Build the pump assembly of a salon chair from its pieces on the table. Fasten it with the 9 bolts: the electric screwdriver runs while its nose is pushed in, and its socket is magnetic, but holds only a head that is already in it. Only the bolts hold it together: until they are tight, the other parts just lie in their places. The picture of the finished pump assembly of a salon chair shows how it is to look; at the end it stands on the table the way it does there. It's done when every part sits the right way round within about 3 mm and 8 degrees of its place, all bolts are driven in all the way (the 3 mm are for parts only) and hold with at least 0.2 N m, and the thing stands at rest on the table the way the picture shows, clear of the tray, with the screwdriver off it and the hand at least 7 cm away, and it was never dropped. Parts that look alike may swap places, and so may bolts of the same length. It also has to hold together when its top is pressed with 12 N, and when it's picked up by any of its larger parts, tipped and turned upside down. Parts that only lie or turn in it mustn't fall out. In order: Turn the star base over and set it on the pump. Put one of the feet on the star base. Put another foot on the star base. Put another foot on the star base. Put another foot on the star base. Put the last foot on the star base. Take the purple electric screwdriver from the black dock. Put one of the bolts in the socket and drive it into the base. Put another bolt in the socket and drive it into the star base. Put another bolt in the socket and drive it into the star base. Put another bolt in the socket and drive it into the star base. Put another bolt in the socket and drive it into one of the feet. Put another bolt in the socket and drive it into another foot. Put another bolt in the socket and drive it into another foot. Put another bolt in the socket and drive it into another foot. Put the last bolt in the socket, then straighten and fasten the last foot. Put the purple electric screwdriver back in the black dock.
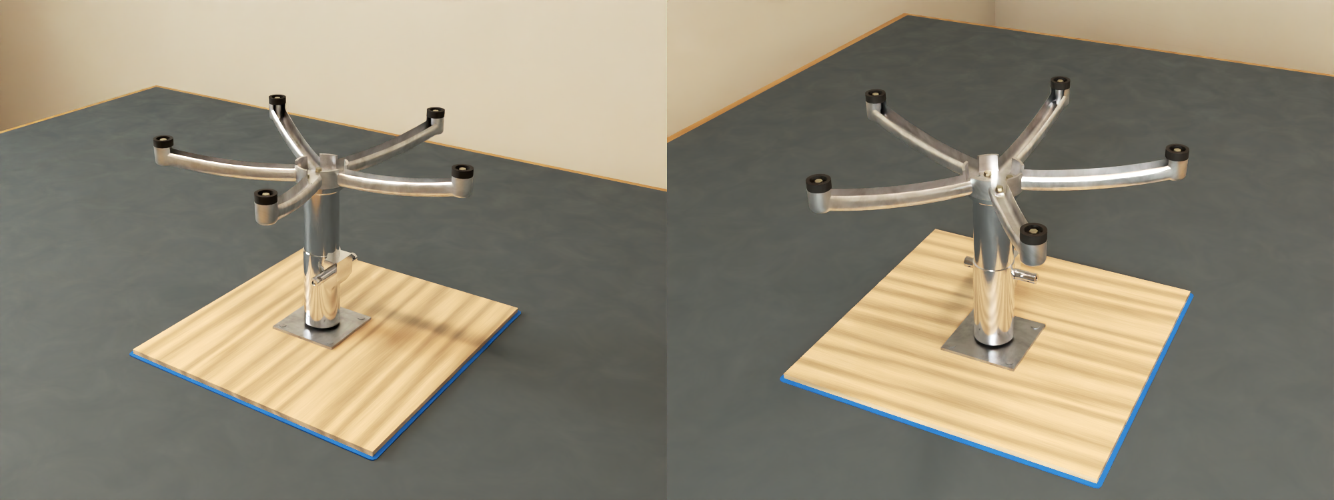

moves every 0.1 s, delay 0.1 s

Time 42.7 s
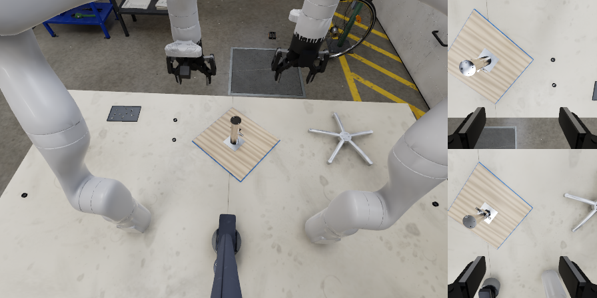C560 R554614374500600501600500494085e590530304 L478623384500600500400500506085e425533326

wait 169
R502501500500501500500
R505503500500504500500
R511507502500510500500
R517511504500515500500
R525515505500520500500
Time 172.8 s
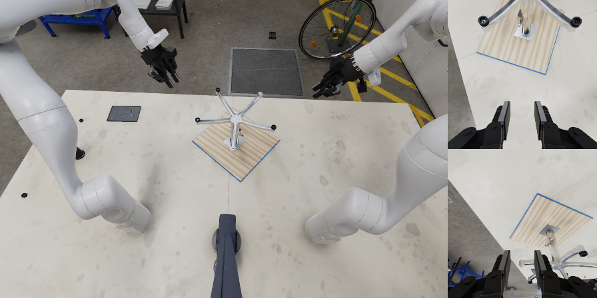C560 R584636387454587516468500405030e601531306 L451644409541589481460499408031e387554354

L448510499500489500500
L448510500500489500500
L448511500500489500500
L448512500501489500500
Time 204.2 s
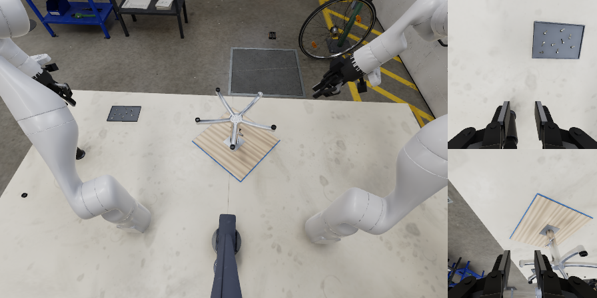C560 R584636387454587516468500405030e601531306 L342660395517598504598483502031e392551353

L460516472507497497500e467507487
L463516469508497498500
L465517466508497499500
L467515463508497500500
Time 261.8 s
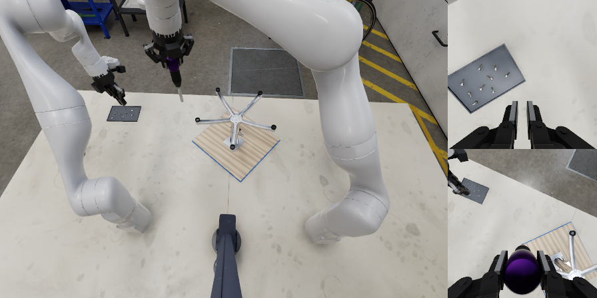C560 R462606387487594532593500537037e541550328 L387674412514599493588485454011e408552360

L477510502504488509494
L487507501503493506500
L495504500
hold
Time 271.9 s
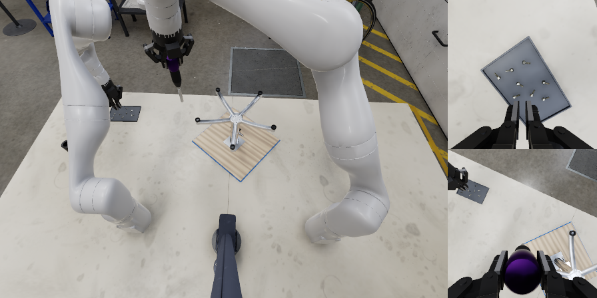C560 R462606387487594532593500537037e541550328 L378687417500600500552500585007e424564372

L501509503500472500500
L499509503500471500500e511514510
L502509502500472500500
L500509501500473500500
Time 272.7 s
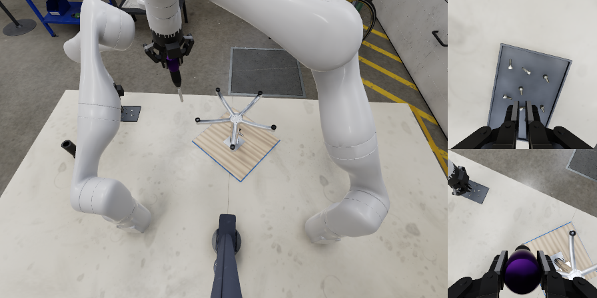C560 R462606387487594532593500537037e541550328 L379694419500600500476500597007e431573379

L500501500500497500500
L500500500
hold
hold
hold
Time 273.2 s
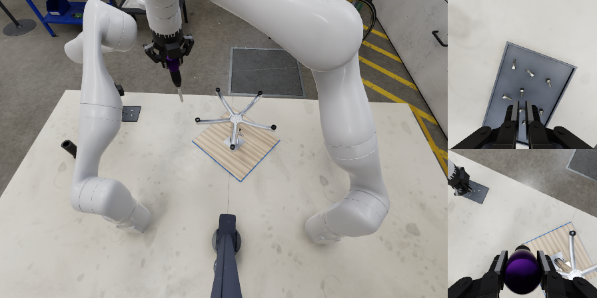C560 R462606387487594532593500537037e541550328 L379695419500600500469500595007e432574379

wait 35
L500501500
L500503499
L499506499
L498508499
L498508499
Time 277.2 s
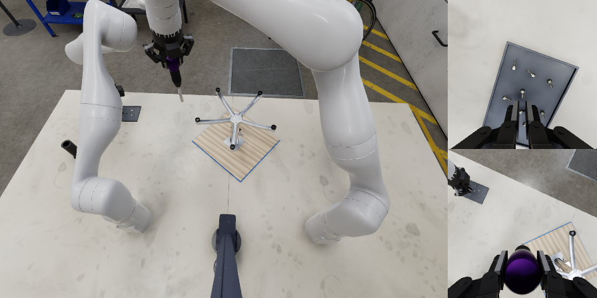C560 R462606387487594532593500537037e541550328 L379696419500600500469500595007e432575380

L499509499
L499508500
L500505500
L500504500
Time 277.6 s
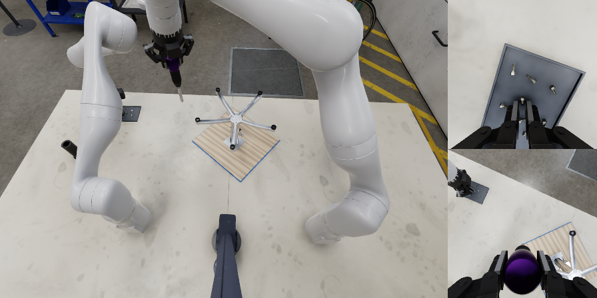C560 R462606387487594532593500537037e541550328 L378699419500600500469500595007e431576381

hold
L500504500500500500495
hold
hold
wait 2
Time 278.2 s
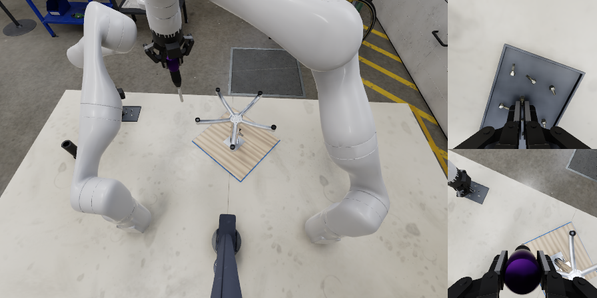C560 R462606387487594532593500537037e541550328 L378699419500600500468500595002e431576381

hold
hold
hold
hold
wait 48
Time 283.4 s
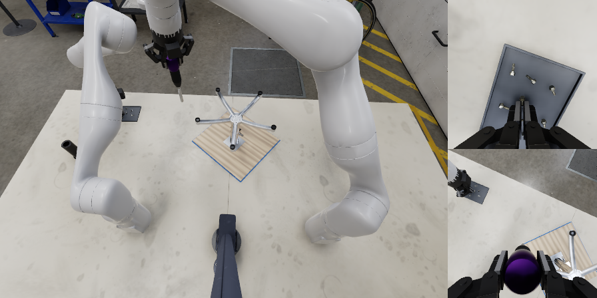C560 R462606387487594532593500537037e541550328 L378699419500600500468500595002e431576381

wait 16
R500498499 L501502500
R500497499 L501500499500501499500
L504495498499503498500
R500498500500500499500 L508489495499507497500
L513484493500513494500
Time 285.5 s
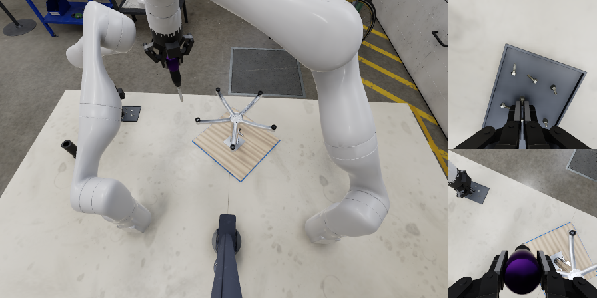C560 R462605386487594532593500537037e541550328 L379699418501600499470501595002e430576381

R500501500 L518484488499519491500
R500501500 L522486486499523489500e487486490
R501500500500500501500 L526488486500526487500
L527492485500526486500
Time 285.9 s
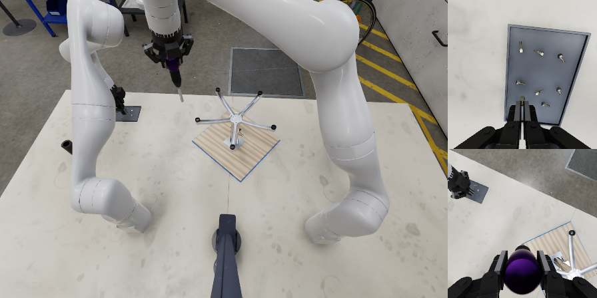C560 R462606386488594532593499537037e540550328 L386692414512599497496503600002e426569376

L527493486502526486500
L527495487503525486500
R499500500 L526495488505525486500e478492492
L526495488506524486500
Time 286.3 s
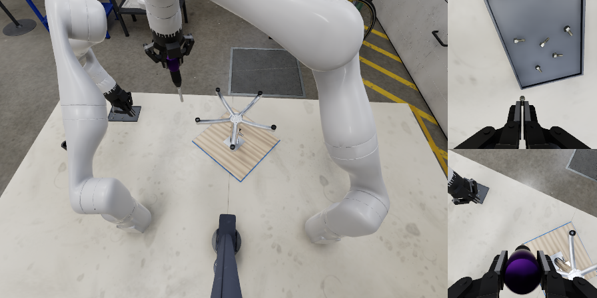C560 R462605386487594532593500537037e541550328 L397689407529595491535498594002e418565373

L526494490507524486500e475494492
L527494491508523485500
L526494491510522485500e469496491
L525494491511522485500
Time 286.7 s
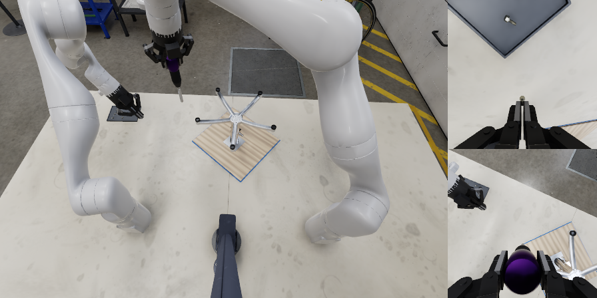C560 R462606387487594532593500537037e541550328 L408687403545589487564479574002e409562370

L524493492512521485500e467498489
L524493492513521485500e467501490
L523492493514520485500e469502491
L523491495515520485500
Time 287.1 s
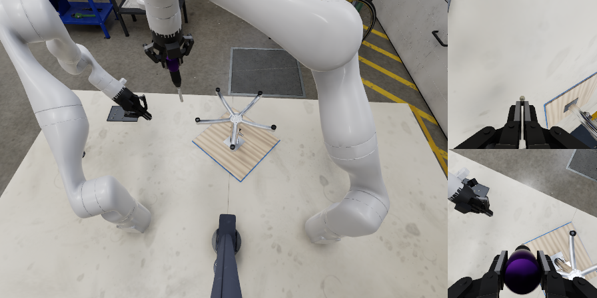C560 R462606387487594532593500537037e541550328 L418684399559580485576453544002e395562366

L522490495516519485500e473506493
L521489494516518485500
L520488495517517486500
L521488495519518485500
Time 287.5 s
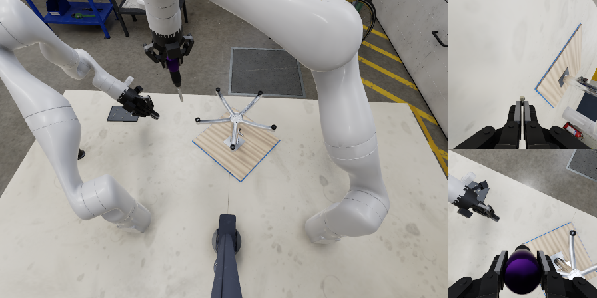C560 R462606387487594532593500537037e541550328 L428680397570569483571430508002e385564363

L520487496520517485500
L518486496520516485500
L517485496521516485500
L517485496522515485500
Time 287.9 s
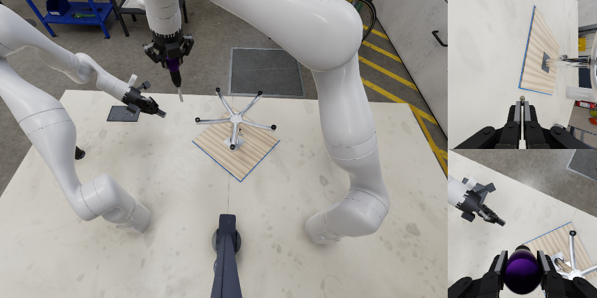C560 R462606387487594532593500537037e541550328 L436675395580558482551420470002e377566361

L516484496522514485500
L514483496523513485500
L514484496523513486500
L513484496524512486500
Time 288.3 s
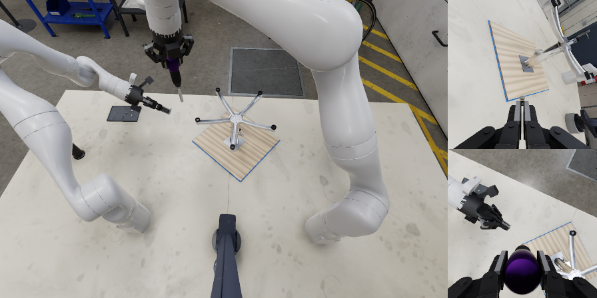C560 R462606387487594532593500537037e541550328 L443668394587545481523428435002e368571359

L513483496524511486500
L511483495524510486500
L512483494525510486500
L512484494525510486500
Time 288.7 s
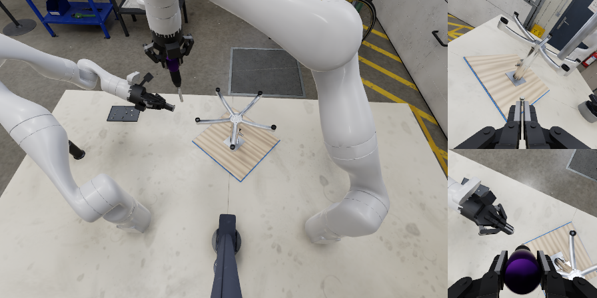C560 R462606387487594532593500537037e541550328 L449661392592534480497454411002e360575357

L512486494523508488500
L511489494520507490500
L510492495515505492500
L508495496510503494500
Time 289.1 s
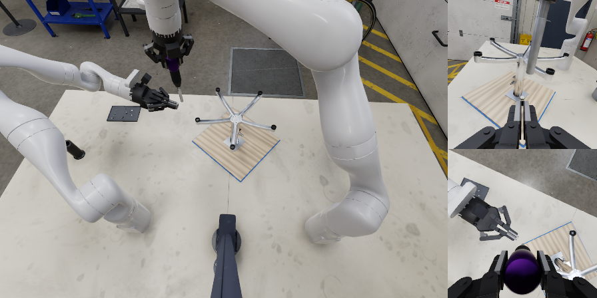C560 R462606387487594532593500537037e541550328 L454655390595524478480488403002e354581355

L505498497505501497500
hold
L500499500
hold
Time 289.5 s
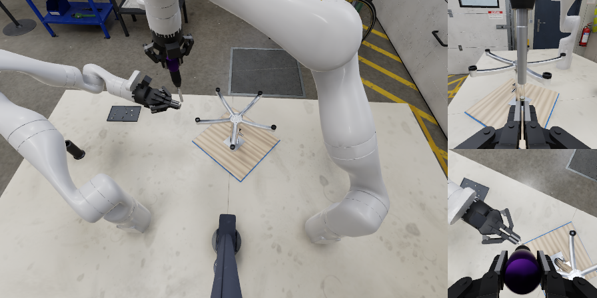C560 R462606387487594532593500537037e541550328 L457653388595521477477499403002e352584355

hold
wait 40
L501500500
L502499500
L504498499500501500500
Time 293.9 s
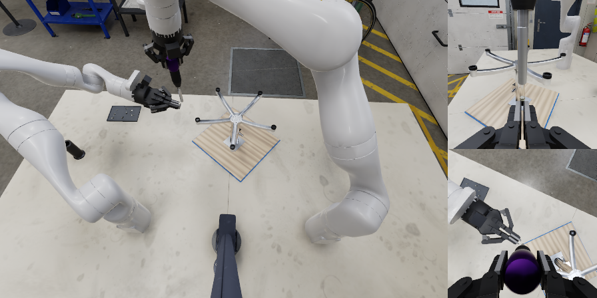C560 R462606387487594532593500537037e541550328 L457653388595521477477499403002e352583355

L506496498
L506495498
L505495499
L503496499
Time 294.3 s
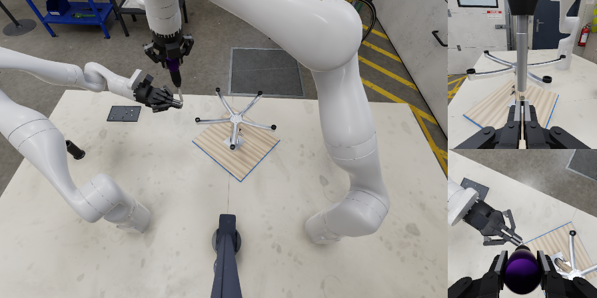C560 R462606387487594532593500537037e541550328 L459652388595521476476499403002e353582355

L501497500
L500496500
L500495500
L500496500
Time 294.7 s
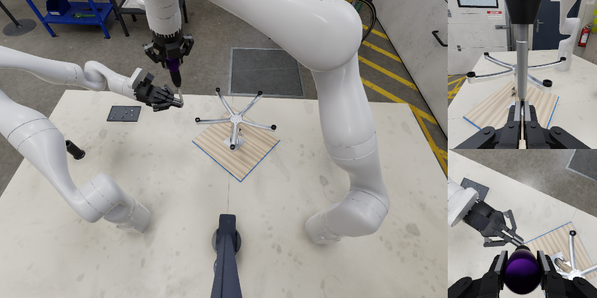C560 R462606387487594532593500537037e541550328 L460650388595521476476499403002e353581355

L499498501
hold
L499500499
L500500498
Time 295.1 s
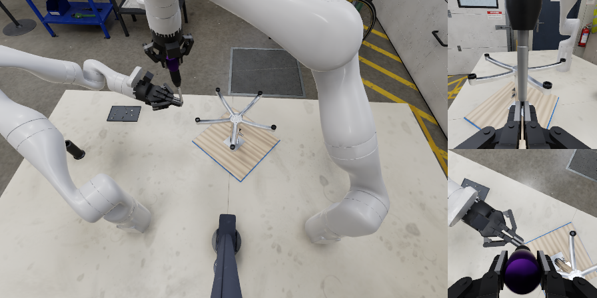C560 R462605387487594532593500537037e541550328 L459649388595521476476499403002e354580354

L501500498
L502500500
L502500501
L501499502
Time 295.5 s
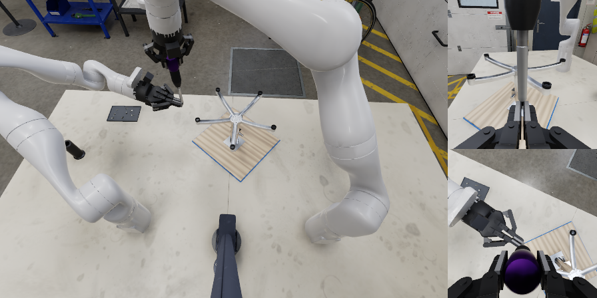C560 R462606387487594531593500537037e541550329 L460649387595521477476499403002e353580354

L499499502
L498500501
L497500499
L498500498
